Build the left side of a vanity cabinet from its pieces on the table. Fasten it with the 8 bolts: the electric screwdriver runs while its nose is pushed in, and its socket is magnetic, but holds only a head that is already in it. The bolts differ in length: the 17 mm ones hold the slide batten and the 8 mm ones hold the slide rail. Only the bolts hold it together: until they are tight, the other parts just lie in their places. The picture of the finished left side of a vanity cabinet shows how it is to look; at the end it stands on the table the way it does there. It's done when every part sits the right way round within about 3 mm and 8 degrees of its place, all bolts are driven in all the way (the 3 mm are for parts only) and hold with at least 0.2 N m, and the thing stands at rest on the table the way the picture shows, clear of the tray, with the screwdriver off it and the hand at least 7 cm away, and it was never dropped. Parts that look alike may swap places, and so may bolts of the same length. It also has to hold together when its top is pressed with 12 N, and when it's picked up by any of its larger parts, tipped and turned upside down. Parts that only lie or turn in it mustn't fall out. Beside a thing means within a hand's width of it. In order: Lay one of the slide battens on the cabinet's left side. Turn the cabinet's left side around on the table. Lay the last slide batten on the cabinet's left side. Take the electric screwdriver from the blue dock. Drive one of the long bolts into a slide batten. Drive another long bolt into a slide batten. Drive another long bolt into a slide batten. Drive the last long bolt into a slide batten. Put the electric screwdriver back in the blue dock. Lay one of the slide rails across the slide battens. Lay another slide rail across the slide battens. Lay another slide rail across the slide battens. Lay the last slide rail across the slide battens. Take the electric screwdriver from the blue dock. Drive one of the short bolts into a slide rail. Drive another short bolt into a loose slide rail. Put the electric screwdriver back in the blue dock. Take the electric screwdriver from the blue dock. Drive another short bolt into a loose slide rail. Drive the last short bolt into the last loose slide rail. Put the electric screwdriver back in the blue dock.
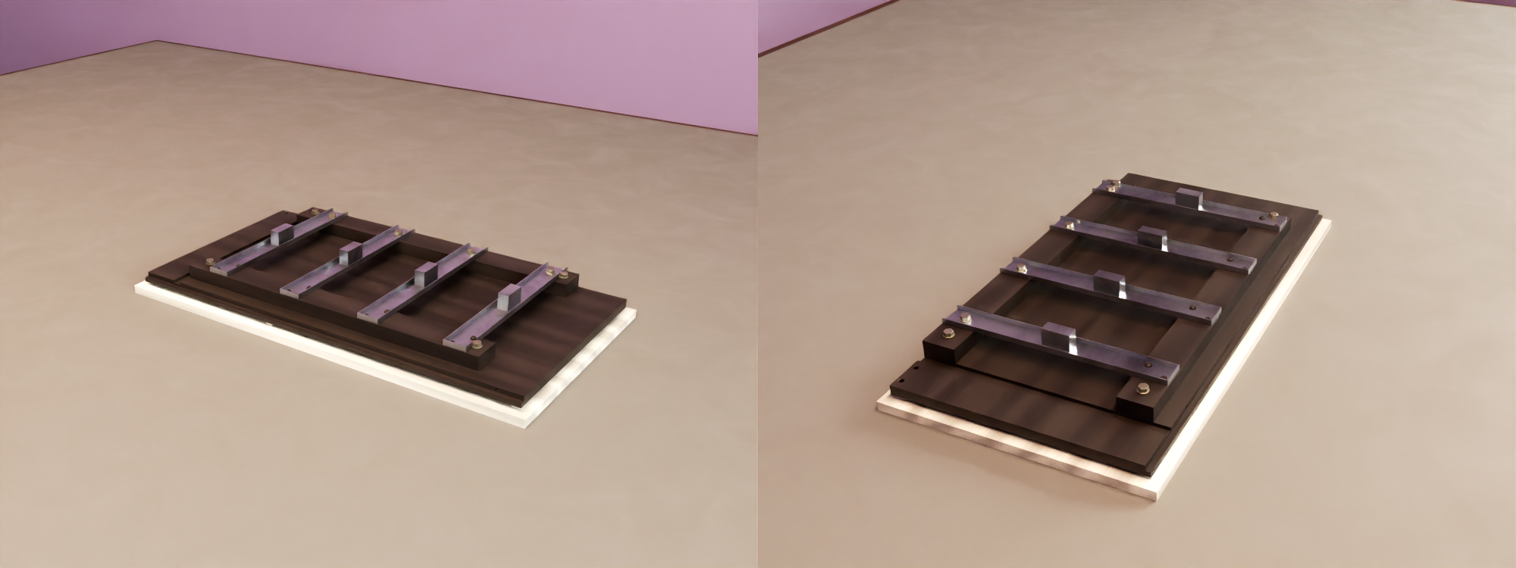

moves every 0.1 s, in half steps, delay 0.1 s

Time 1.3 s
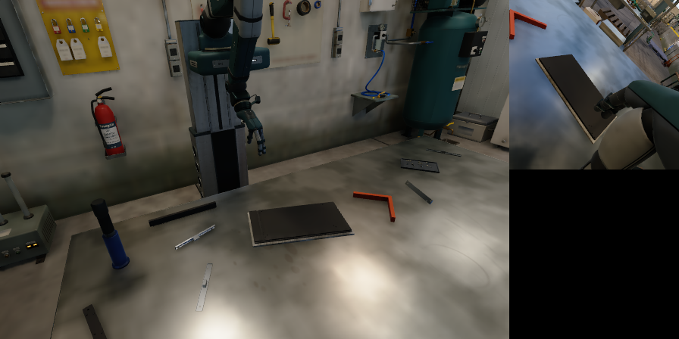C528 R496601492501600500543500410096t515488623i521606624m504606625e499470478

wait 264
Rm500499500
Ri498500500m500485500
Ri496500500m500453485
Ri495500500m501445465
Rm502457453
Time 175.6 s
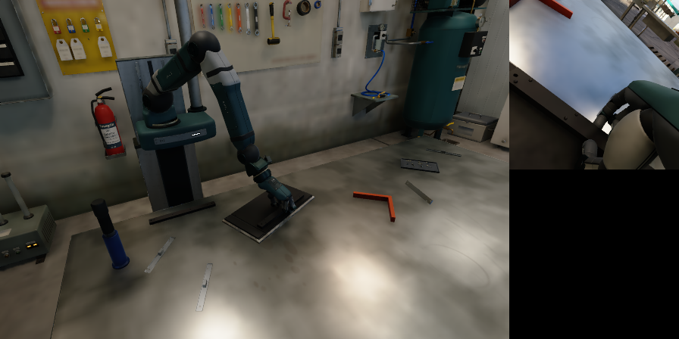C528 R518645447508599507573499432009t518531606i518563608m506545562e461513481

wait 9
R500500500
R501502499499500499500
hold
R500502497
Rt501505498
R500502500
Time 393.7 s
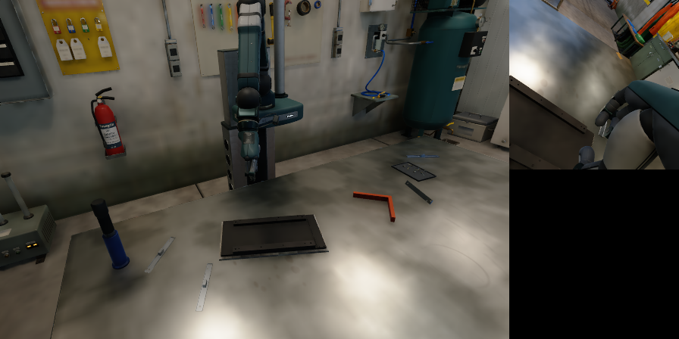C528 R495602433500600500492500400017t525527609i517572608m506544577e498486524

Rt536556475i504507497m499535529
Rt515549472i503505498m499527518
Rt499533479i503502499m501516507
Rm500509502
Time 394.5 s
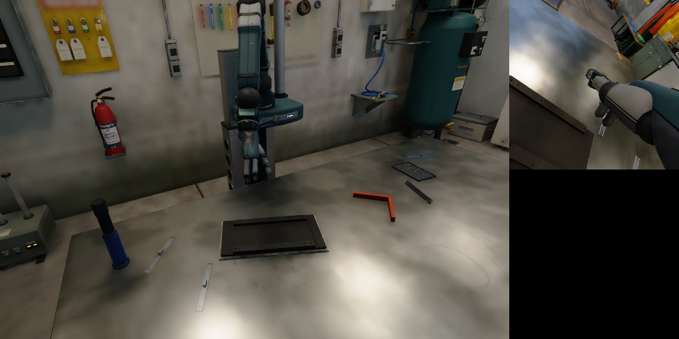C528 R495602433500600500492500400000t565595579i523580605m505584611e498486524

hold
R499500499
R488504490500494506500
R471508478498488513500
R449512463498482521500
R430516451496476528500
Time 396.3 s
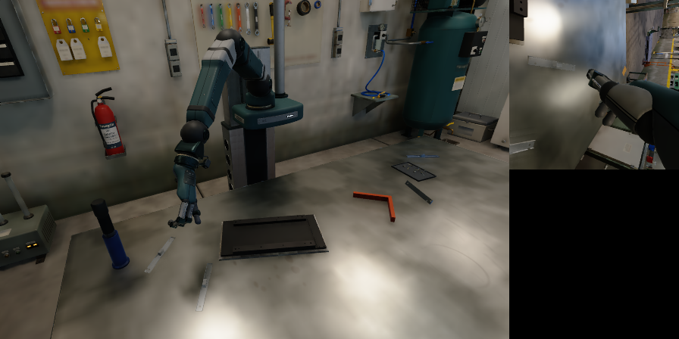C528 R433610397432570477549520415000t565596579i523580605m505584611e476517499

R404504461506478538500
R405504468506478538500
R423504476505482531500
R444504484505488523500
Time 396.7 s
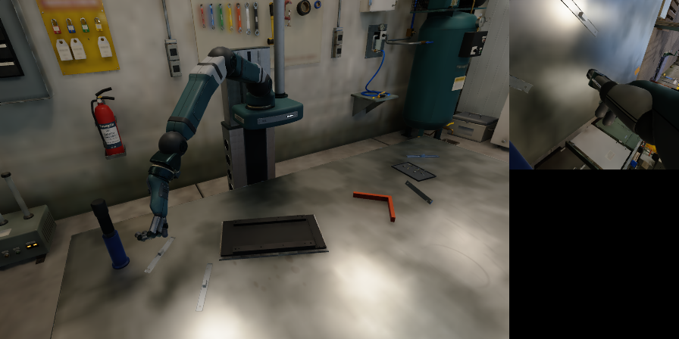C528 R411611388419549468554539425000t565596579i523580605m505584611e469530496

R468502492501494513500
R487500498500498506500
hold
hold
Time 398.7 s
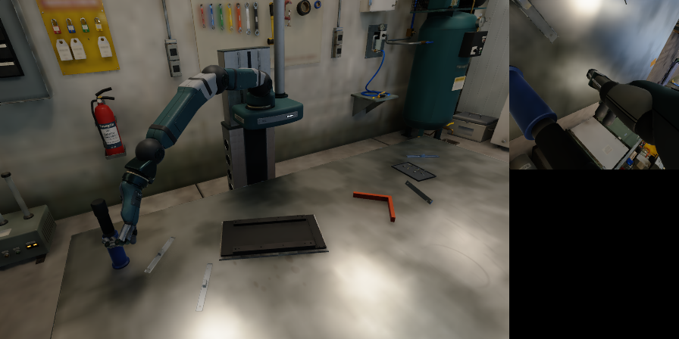C528 R392611389416545471549543424000t565596579i523580605m505584611e462541496

R455496534499508501500
R469498531500506500500
R476500527500504500500
R482502525500504500500
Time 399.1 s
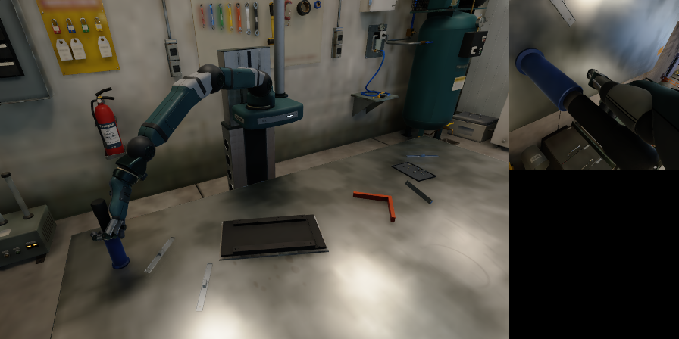C528 R386611395414545474546543422000t565596579i523580605m505584611e459538498

R484502526500504500500
R484502523500504500500
R488504519
R494502511
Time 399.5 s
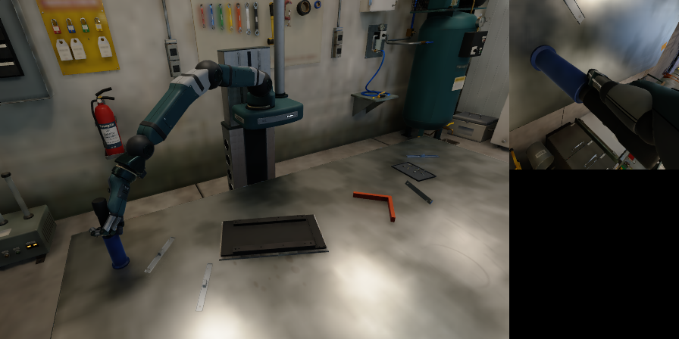C528 R384611399414545476544542421000t564596578i522583605m505584611e458535500

hold
R498502504t500499502i501497500
Ri501496500
hold
Ri501497499m500485492
hold
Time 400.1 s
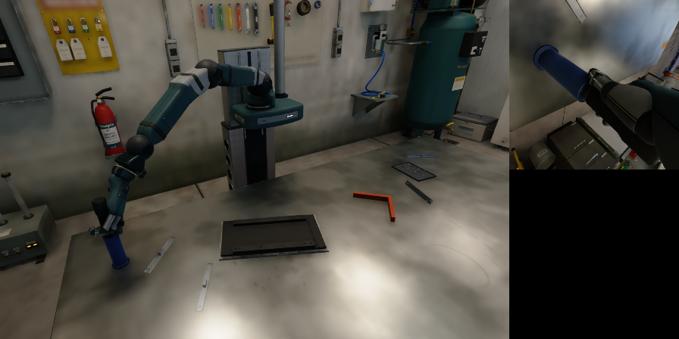C528 R383611400414545477544542420000t564597578i523582606m505581609e458535500

R500502500t500499501m500486492
R499502499m500489490
R497502494m500490490
R496502493i500498500m500491489
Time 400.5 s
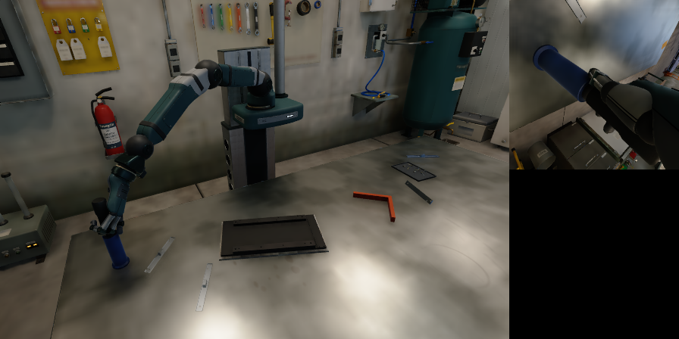C528 R383611399414545477544542421000t565597578i523582605m505563596e458536500

R496502490m501493489
R495504488m501493489
R493502490i500493495m501499499
R492500491i500492494m500499498
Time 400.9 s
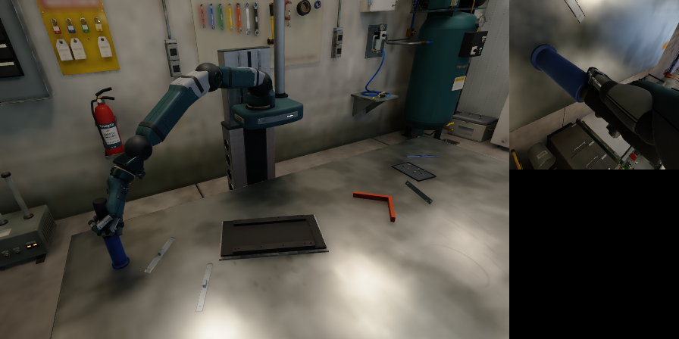C528 R384612397414546476545543421000t567596578i523579604m505555587e458539499

R490500493i500491494m500498496
Ri500492495
R492500497i500491494m500497494
Ri500492494m500497494
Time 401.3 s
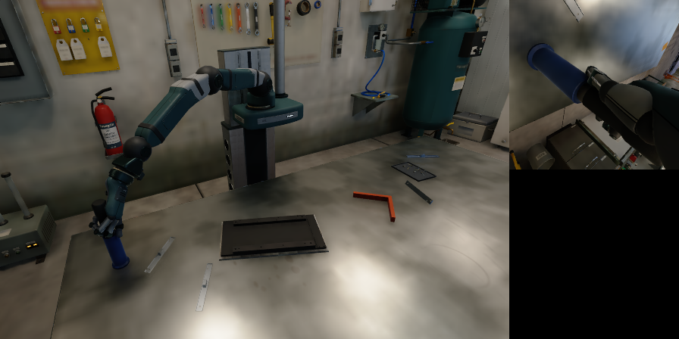C528 R384612396414546476545543421000t568595577i523570598m505553586e458540499

Ri500493494m500497494
Ri499494495m500498494
Ri499494495m500498494
Ri500494495m500498494
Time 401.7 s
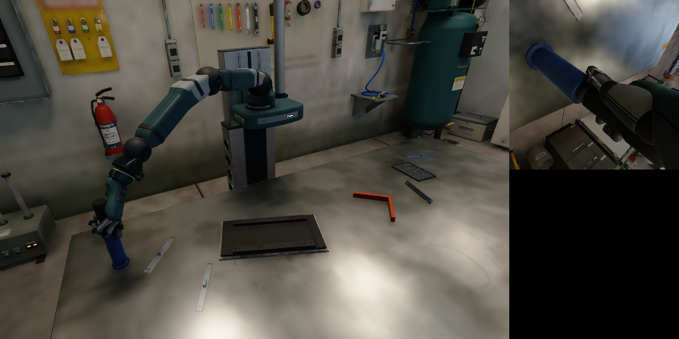C528 R384612396414546476545543421000t568596577i522564595m505549583e458540499

Rm500498494
Ri500495495m500498494
R492484500i500495495m500498493
R492464500i500495495
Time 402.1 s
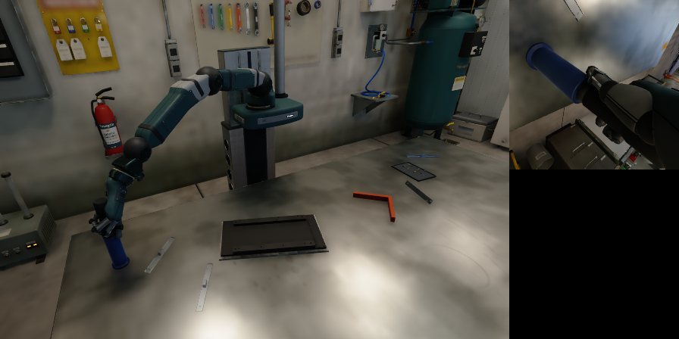C528 R384612396414546476545543421000t568596577i522560593m505546580e458540499

R493444498i500495495m500498493
R494436500i500496495
R499436499500500500500i499496494m500499493
R500436497i499496494m500499493
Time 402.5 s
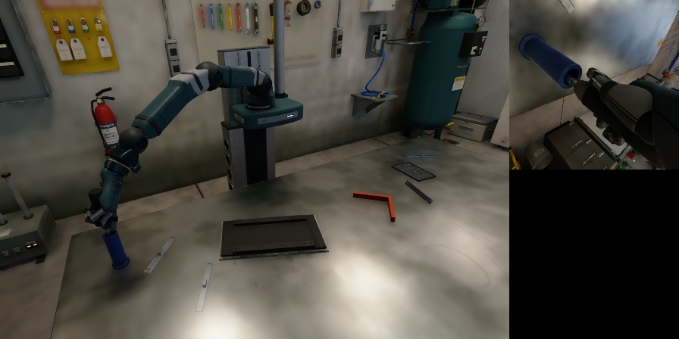C528 R382602396414545476544542421000t566596578i523556591m505543578e458534500

R499438499i499496494m500499493
R499442501i499496494m500499493
R500442500
R500442500i500497494m500499493
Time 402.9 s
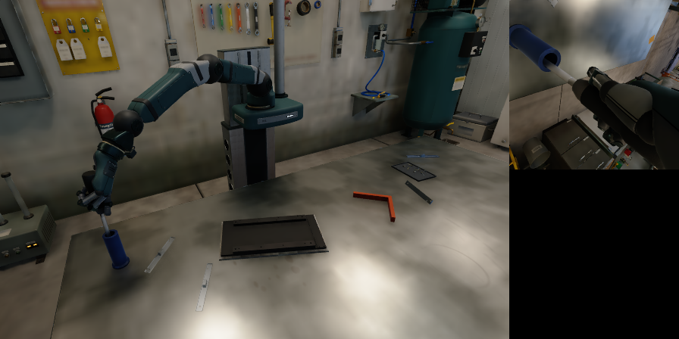C528 R382588395414545476544542421000t566597577i522551587m505541576e459529501

R499444499i500497494m500500493
R500448500i500497494m500500492
R501462499i500497494
Ri500497494m500500492
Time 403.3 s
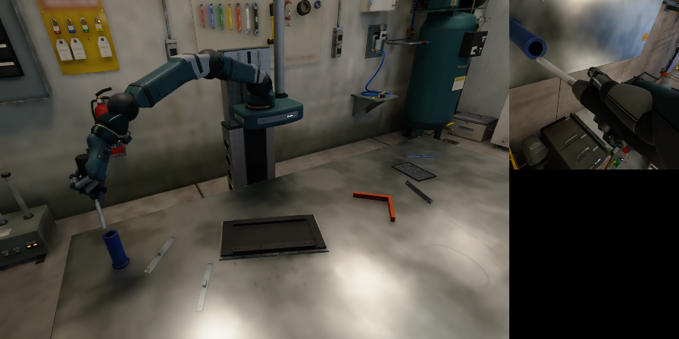C528 R382578395414545476544543421000t565597577i522550585m505539575e460526502

Ri500497494
R500498500i500497494
Rm500500492
Ri500497493
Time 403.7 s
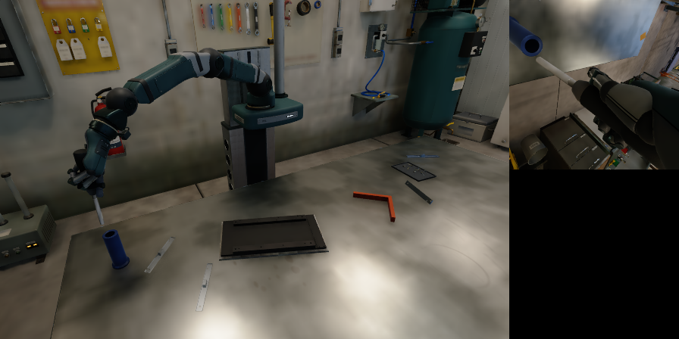C528 R382577395414545476544543421000t565597577i522548585m505539574e460526502

R503500500
Rm500501491
Ri500497493
hold
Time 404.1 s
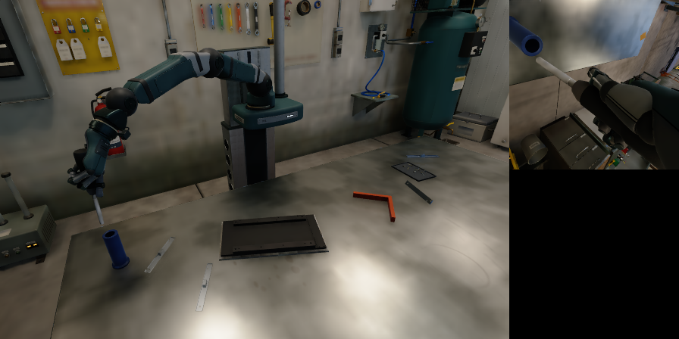C528 R382577395414545476544543421000t565597577i522547584m506538574e460526502

hold
Ri500497493
hold
hold
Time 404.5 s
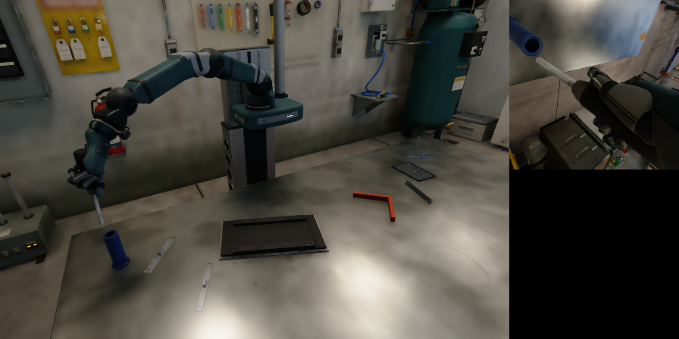C528 R382577395414545476544543421000t565597577i522545583m506538574e460526502

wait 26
R510498496
R529500487500496497500
R553502475501492499500
R576506464501488499500i500498493
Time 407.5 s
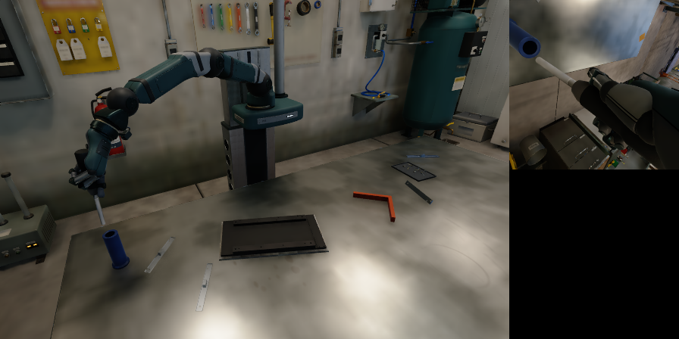C528 R387578392415545474547543422000t565597577i522545583m506538574e462525501

R593508459501486499500
R603508458499486499500
R609508461499486499500
R610508466500484497500
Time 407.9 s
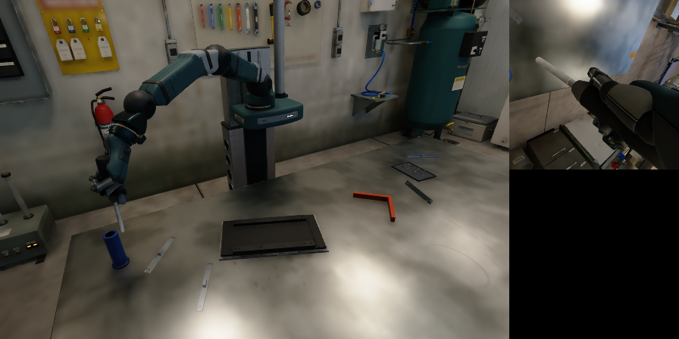C528 R407580384418545465554542427000t565597577i522545583m506538574e470522499

R611506470501484499500
R608508476501484499500i500498493
R607506480501486499500
R611506481500486497500
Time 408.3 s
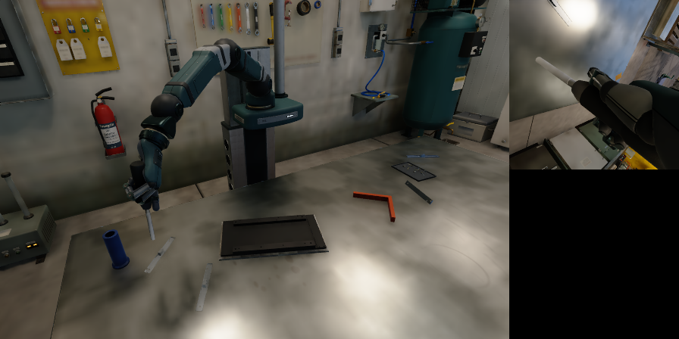C528 R429582378422546457562543434000t565597577i521545583m506538574e478518498

R617506481500484497500
R617504484501484499500
R614502487501484499500
R612500488501484499500i500498493
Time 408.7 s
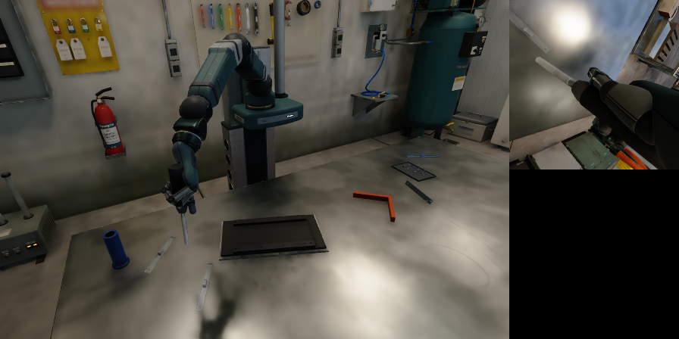C528 R452583374428546448569542441000t565597577i521545583m506538574e487515497

R613502493500484497500
R615502497500484497500
R615504503501484499500
R614506505501484499500
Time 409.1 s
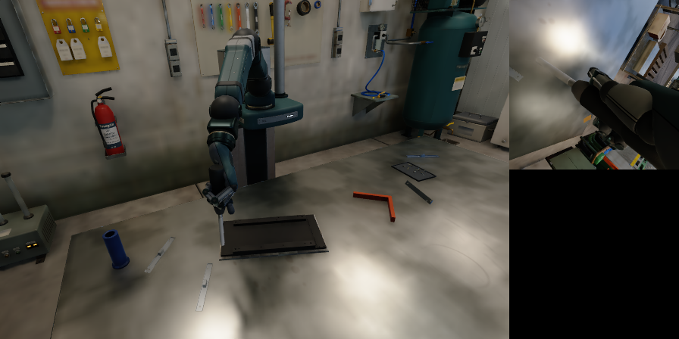C528 R472584373433546442575542448000t565597577i521545583m506537574e496512498

R613508510501484499500
R611506514501484499500
R611504517501484499500i500498493
R611504519501484499500
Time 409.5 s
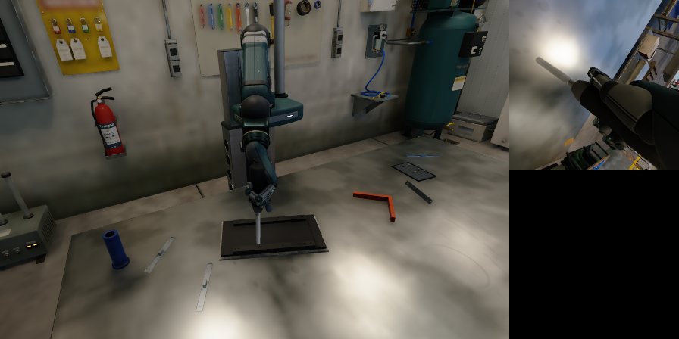C528 R495585374441547435580542457000t565597577i521545583m506537574e504509499

R612506521501484499500
R612506521501484499500
R612506524501484499500
R612504529501484499500
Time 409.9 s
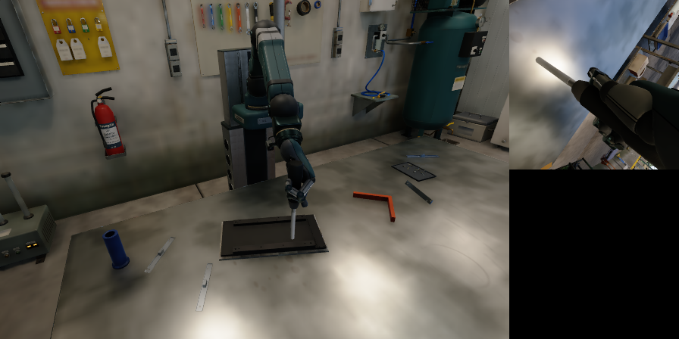C528 R521587379450547428585542469000t565597577i521545583m506537574e512507501

R612502535501484499500
R609502535501482499500
R605504536501484499500
R603508540501484499500
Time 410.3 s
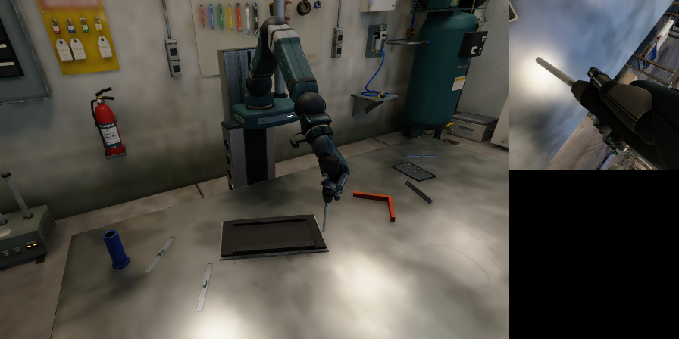C528 R543588385459548422588542479000t565597577i521545583m506537574e520505504

R602508547501482499500i500498493
R600508552501482499500
R600506554501482499500
R598504559501482499500m499501491
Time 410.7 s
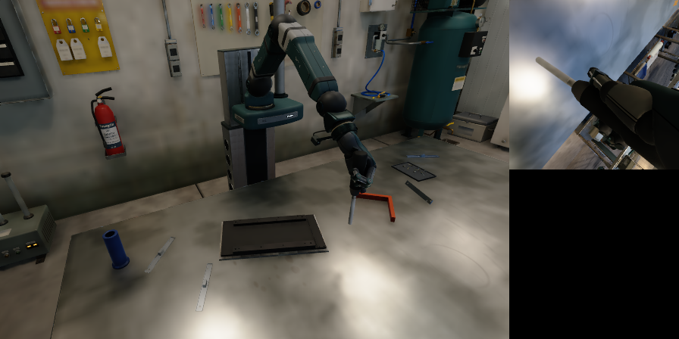C528 R564590395468548418590542490000t565597577i521544582m506537574e527504508

R598504564501482499500
R598504567501482499500
R595506567501482499500
R592508567503482500500
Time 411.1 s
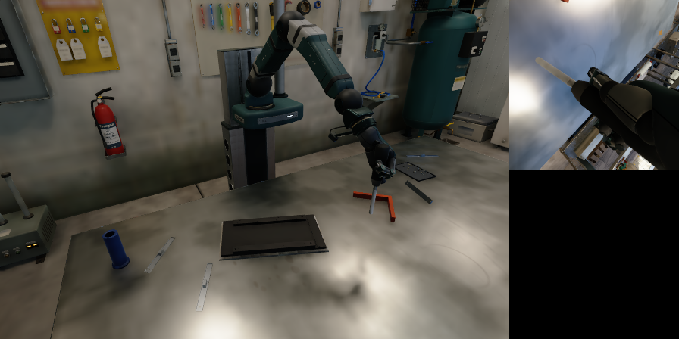C528 R584591408479548415591542501000t565597577i521544582m505537573e534501514

R590510570503482500500
R588510574501482499500
R584508578501482499500
R579508579503482500500
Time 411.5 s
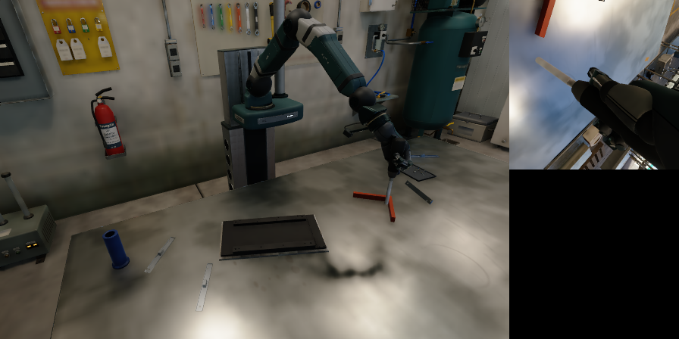C528 R602593422490548413590542513000t565597577i521544582m505537573e540500519

R574506582503482500500i500498493
R573502587501482499500
R573502590501482499500
R569506592503482500500
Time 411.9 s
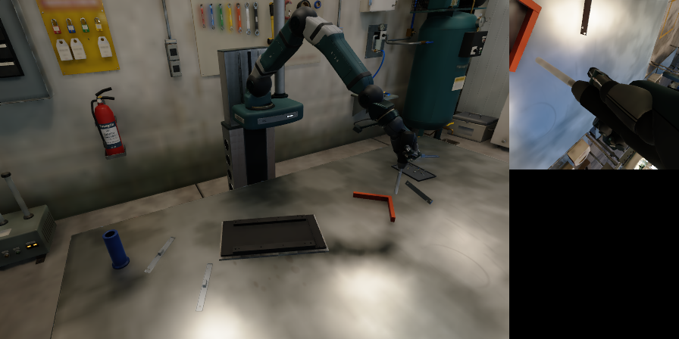C528 R617595439501549413588542524000t565597577i521544582m505537573e545499525

R565510593503482500500
R565512596503482500500
R562510598501482499500
R554508602501480499500
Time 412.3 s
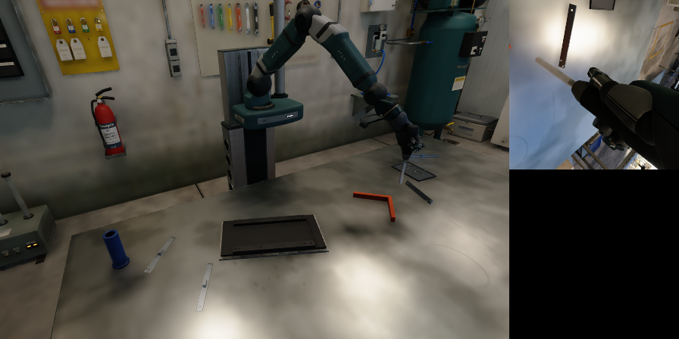C528 R629597455511550414584542534000t565597577i521544582m505537573e550498532

R549506605501480501500
R549508605503480500500
R549510605503482500500
R544510606503482500500
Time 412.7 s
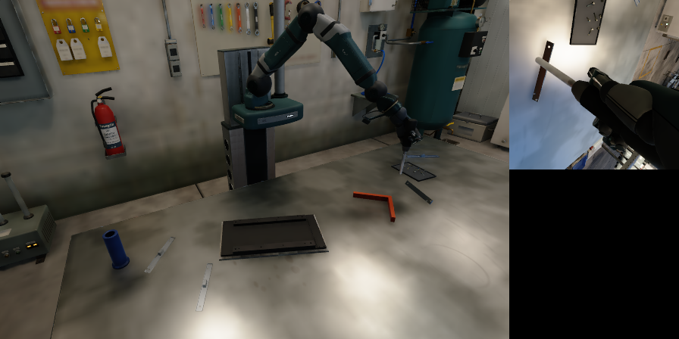C528 R639599476522550416579542546000t565597577i521544582m505537573e554496540

R539508606501480501500
R537508607501480501500
R536506609503480500500
R529506613503480500500
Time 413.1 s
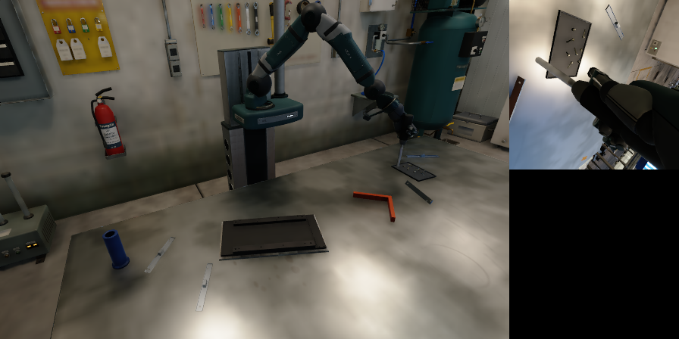C528 R648601497533550420571542556000t565597577i521544582m505537573e556496547

R521504614503480500500
R516504608503480500500
R514504597501482501500
R509506574501486501500
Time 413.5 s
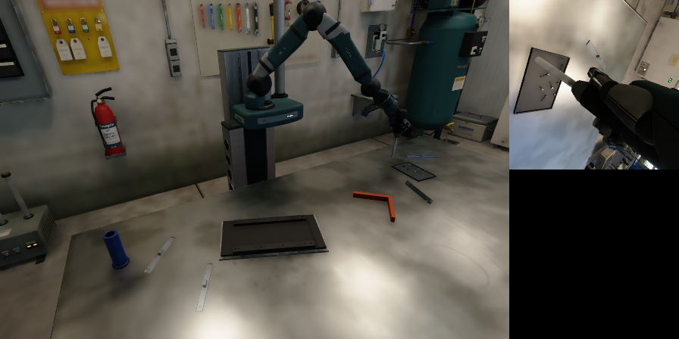C528 R653602519544551426563542565000t565597577i521544582m505537573e558494555

R504506548
R503502524501496499500
hold
R500498506501500501500
